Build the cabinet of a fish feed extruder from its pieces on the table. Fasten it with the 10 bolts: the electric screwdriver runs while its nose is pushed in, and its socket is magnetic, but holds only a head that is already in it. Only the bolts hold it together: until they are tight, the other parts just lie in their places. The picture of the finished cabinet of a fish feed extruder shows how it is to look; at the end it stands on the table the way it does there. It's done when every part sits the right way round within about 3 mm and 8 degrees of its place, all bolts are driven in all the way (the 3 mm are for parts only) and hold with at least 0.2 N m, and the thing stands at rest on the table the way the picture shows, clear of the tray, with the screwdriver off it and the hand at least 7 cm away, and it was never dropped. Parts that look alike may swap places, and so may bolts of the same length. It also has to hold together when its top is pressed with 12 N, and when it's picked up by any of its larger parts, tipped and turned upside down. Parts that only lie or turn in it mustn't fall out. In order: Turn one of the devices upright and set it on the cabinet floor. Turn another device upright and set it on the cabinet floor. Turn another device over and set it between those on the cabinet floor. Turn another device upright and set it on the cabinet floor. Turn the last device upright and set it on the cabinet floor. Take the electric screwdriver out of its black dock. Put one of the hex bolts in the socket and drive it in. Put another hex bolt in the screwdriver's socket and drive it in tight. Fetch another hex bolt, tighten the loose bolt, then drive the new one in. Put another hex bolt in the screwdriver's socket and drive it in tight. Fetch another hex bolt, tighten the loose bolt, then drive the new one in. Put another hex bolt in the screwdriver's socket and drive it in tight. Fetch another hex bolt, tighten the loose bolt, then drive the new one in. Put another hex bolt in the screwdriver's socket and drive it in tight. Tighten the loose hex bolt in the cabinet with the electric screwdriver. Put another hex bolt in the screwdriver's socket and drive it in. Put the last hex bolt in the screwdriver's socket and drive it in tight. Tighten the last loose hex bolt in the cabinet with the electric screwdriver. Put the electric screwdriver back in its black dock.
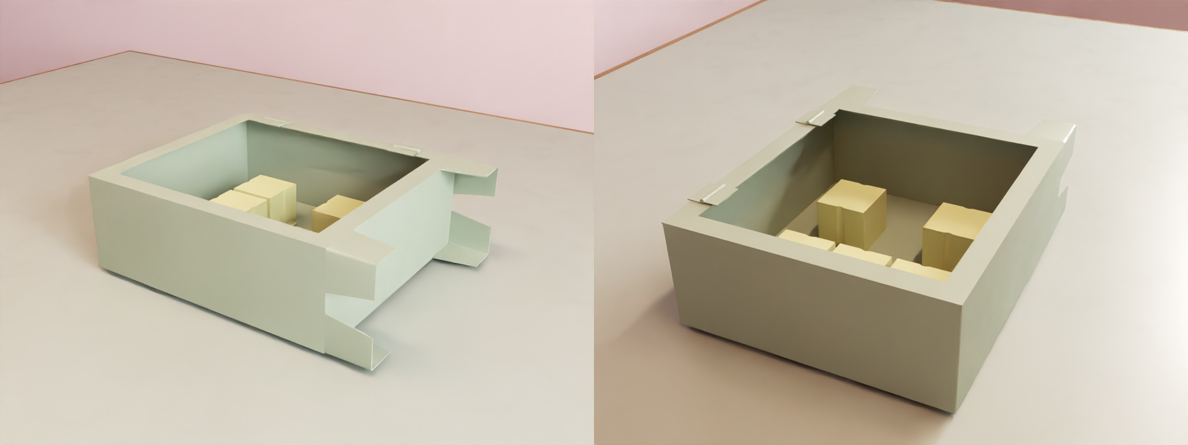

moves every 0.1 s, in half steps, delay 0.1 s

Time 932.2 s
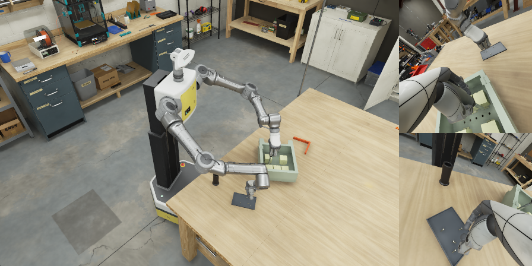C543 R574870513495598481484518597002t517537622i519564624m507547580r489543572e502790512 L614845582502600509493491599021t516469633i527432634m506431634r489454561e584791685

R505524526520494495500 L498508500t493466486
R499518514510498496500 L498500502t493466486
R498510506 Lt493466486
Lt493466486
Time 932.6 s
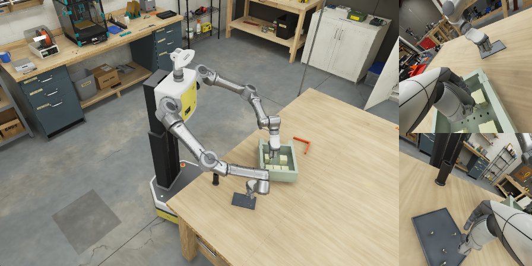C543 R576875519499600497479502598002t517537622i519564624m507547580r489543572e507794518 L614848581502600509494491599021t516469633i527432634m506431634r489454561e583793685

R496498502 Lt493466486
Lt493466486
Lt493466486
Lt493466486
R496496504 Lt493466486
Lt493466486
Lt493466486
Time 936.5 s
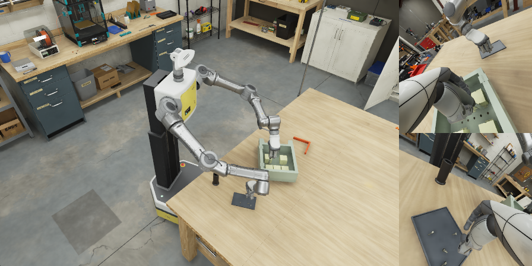C543 R576876519500600497480503598002t517537622i519564624m507547580r489543572e507795519 L614848581502600509494491599021t516469633i527432634m506431634r489454561e583793685

Lt493466485
Lt493466485
Lt493466485
Lt493466485
Lt493466485
Lt493466485
Lt493466485
Lt493466485
Lt493466485
Lt493466485
Lt493466485
Lt493466485
Lt493466485
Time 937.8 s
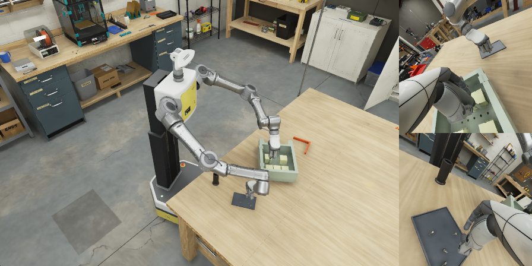C543 R576876519500600497480503598002t517537622i519564624m507547580r489543572e507795519 L614848581502600509494491599021t516469633i527432634m506431634r489454561e583793685

Lt493466485
Lt493466485
Lt493466485
Lt493466485
Lt493466485
Lt493466485
Lt493466485
Lt493466485
Lt493466485
Lt493466485
Lt493466485
Lt493466485
Lt493466485
Lt493466485
Lt493466485
Lt493466485
Lt493466485
Lt493466485
Lt493466485
Lt493466485
Lt493466485
Lt493466485
Lt493466485
Lt493466485
Lt493466485
Lt493466485
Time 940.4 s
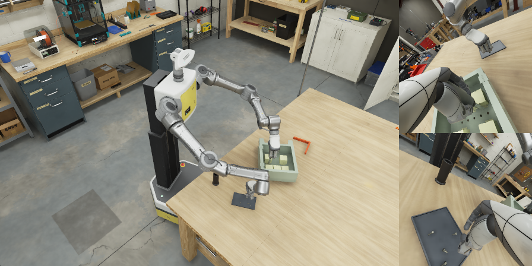C543 R576876519500600497480503598002t517537622i519564624m507547580r489543572e507795519 L614848581502600509494491599021t516469633i527432634m506431634r489454561e583793685

Lt493466485
Lt493466485
Lt493466485
Lt493466485
Lt493466485
Lt493466485
Lt493466485
Lt492466486m500517492
Lt492466486
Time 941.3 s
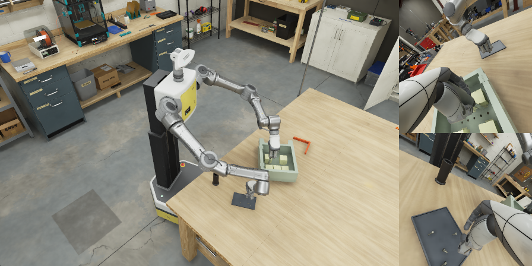C543 R576876519500600497480503598002t517537622i519564624m507547580r489543572e507795519 L614848581502600509494491599021t516468633i527432634m506431634r489454561e583793685

Lt492466485
R496498502 Lt492466485
R490506502 L498500498t492466486
R484516499 L498506492t492466486
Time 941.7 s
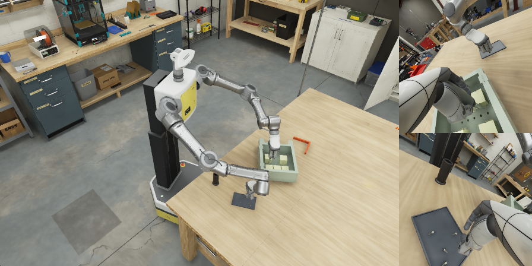C543 R576876519500600497480503598002t517537622i519564624m507547580r489543572e507795519 L614848581502600509494491599021t516469633i527432634m507431634r489454561e583793685

R480522497 L496510492t492466486
R480524495 L496508494t492466486
R486518499500500500500 L498506498t492466486
R492512502 L500502500t492466485
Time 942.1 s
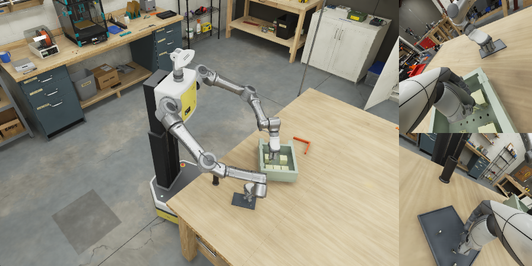C543 R573882518500600497480503598002t517537622i519564624m507547580r489543572e505797519 L614850580502600509494491599021t516469633i527432634m507431634r489454561e583794683

R494508504 Lt492466485
R496506504 L500496502t492466485
R496502502 L500496504t492466485
L498496504t492466486
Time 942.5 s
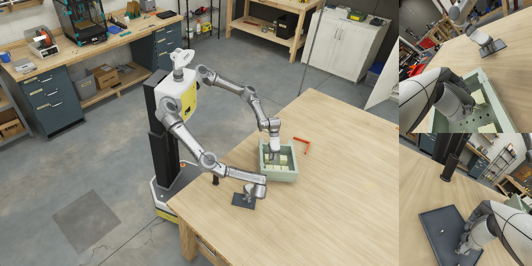C543 R573883518500600497480502598002t517537622i519564623m507547580r489543572e506798520 L614851580501600509494491599021t516469633i527432634m507431634r489454561e583794683

Ri499501501 Lt492466486
L496498500t492466485
Lt492466485
Ri499502502 L494498498t492466485
